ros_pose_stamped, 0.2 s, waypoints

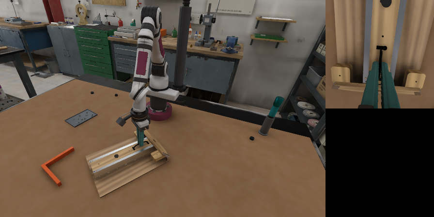R 331 62 69, 1 0 -100, -55 -84 0, 4. Camera 785 337 599, -78 -30 -55, -39 92 4
pose: {position: {x: 0.3309, y: 0.0622, z: 0.0692}, orientation: {x: 0.958, y: -0.286, z: 0.003, w: 0.001}}
gripper: {position: 0.0042}

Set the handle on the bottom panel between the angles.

pose: {position: {x: 0.3309, y: 0.0622, z: 0.0684}, orientation: {x: 0.958, y: -0.286, z: 0.004, w: 0.002}}
gripper: {position: 0.0196}
